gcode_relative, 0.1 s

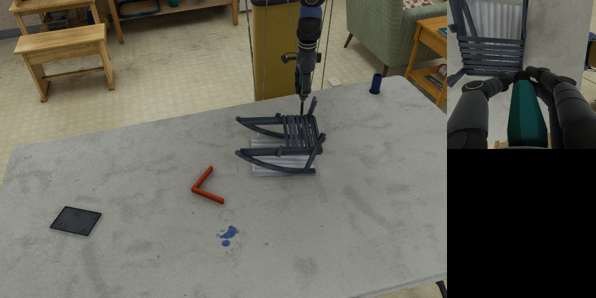R 749 -218 238, -3 0 -100, -97 24 3, 17, tips 0 -23 176, 15 16 177, -15 18 177. Base. Camera 1865 -703 1038, -74 11 -66, 21 97 -7

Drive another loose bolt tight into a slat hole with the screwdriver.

G91 G1 X0.1 Y0.3 Z-1.2 A0.0 B0.0 C0.0 S2.8
